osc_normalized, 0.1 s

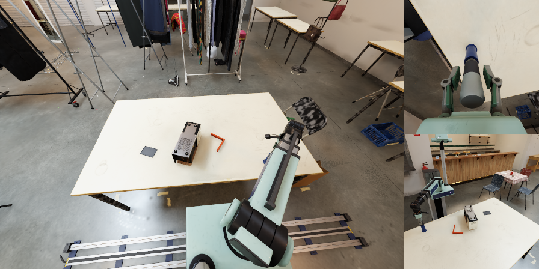R 455 -357 923, 0 0 -100, 94 -33 0, 50. Base. Camera 31 163 1678, 62 -5 -78, -9 -100 0

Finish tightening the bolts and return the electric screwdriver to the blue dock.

[0.000, -0.001, 0.013, 0.000, 0.000, 0.000, -0.25, 0.000, 0.000, 0.000]
